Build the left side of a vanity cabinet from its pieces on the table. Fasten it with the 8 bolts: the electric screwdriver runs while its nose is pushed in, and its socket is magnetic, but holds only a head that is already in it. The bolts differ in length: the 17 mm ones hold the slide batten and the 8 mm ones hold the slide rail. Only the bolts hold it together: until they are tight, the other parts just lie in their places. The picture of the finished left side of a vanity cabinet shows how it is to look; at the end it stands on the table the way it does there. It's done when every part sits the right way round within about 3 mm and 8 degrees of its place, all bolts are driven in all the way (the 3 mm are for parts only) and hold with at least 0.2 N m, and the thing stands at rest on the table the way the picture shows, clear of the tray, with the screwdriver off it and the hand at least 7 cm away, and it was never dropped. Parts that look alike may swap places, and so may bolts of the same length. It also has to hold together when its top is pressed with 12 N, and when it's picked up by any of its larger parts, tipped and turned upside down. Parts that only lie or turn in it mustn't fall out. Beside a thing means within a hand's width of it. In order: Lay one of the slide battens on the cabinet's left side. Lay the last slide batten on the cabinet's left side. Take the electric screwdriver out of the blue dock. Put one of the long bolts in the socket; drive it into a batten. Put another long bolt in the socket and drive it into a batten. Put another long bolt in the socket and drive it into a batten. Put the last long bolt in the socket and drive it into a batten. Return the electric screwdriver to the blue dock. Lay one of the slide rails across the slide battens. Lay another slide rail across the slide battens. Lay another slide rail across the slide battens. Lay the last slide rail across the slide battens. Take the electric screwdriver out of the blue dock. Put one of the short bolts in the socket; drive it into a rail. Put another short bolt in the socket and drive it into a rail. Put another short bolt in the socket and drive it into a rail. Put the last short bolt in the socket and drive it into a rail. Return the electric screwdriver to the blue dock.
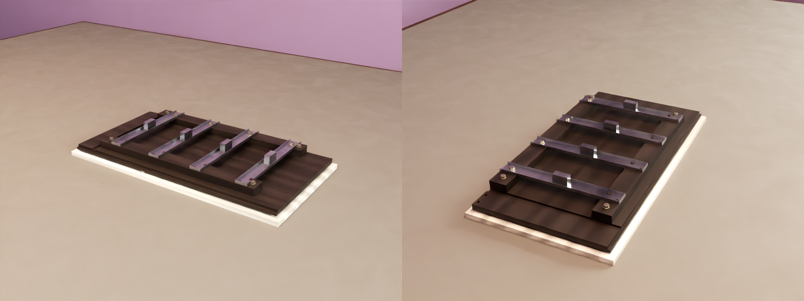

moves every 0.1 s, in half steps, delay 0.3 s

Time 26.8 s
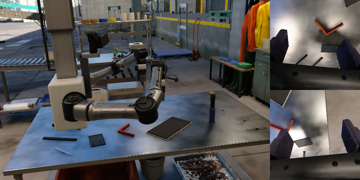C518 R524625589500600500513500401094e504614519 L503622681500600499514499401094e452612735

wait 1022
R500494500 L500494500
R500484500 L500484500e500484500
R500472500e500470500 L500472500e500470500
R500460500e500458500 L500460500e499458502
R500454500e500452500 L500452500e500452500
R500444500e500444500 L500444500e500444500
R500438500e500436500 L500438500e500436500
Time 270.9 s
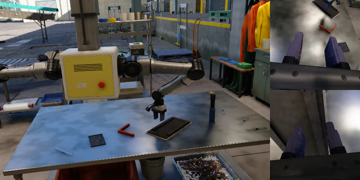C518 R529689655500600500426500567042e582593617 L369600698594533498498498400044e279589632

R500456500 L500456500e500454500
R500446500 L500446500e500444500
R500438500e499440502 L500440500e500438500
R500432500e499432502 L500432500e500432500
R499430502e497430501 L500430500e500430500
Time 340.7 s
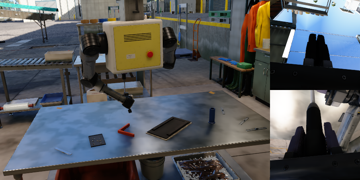C518 R468619721479597486556501417035e555600718 L468665722483505599401500483002e412613667

hold
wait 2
R500498500 L500500494e497508490
L502504488
R500496500 L504508476e494522475
R500494500 L506512466501500498500
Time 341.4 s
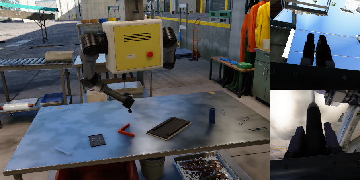C518 R468619720479597486556500417035e555600718 L468665722483505599401500483008e412612667

R503488499 L504514465496500492500
R508486496500498500500 L501512473492502487500
R524492492503490499500 L498510482486502478500
R545504482503482499500 L495510485482500473500
R567518473503474499500 L495510485481500470500
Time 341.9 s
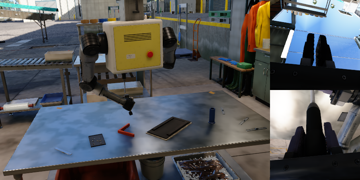C518 R468618720479597486556500417035e555599718 L469668715484507598401503483008e411617661

R580526466503468499500 L493508485481500470500
R583528463501466496500 L490508481480498472500
R583528463501466496500 L488510479480496472500
R585530464501464496500 L486512478480496472500
R585530464501464498500e582478472 L487512476478494471500
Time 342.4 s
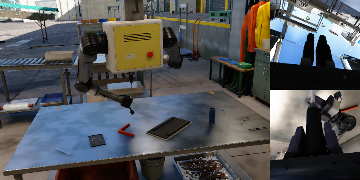C518 R484622713483597484573501432035e568599715 L468670710488527595405526481008e403617658

R582528465501466498500 L484512473478494471500
R583526468501466498500 L483514471480492472500e467496480
R582526465499466497500 L480514467480490474500
R582526465499466497500 L480514466478490473500
R580528466498464499500 L479514463477490475500
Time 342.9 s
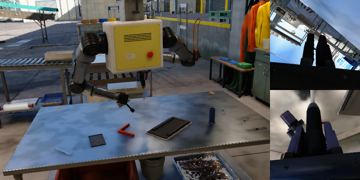C518 R507630704491598481591501460035e590595707 L464673703494548587417546469008e394617652

R580528466498464499500 L478516460477490475500
R581526467498466499500 L476516460477488475500
R581526467498466499500 L475516457476486477500
R580524466496466499500 L474516453478486478500
R577524468496466499500 L470518451478484479500
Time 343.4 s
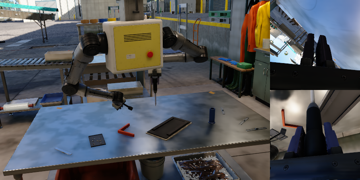C518 R529638694499598479600500492035e609585696 L458677693500566575434556450008e385616645

R573526468496468499500 L470520447475484481500e464488468
R568528471496470499500 L470518447476484479500
R552528480498478499500 L466520446475482481500
R531530490498486499500 L464522439474482483500
R514526496 L465520437474482483500
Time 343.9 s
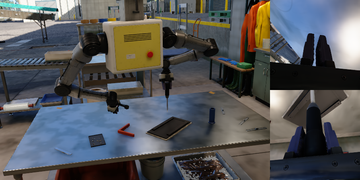C518 R550645685506597476597499524035e622572685 L451682679506581558454554429008e376615635

R503518499 L462520438474482484500
R500508500 L459522435474480484500
L461522431475480487500
L459524429474480489500
L456524427472480488500e472474465
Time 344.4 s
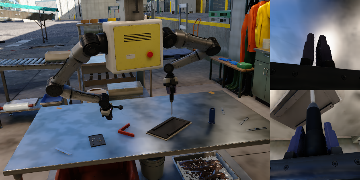C518 R556652683509597476595500533035e624570682 L441687662511591539477540412008e366611623

L454524427472478488500
L452524424474478491500
L456524421473480493500
L458522422473480493500
L465516441479484495500
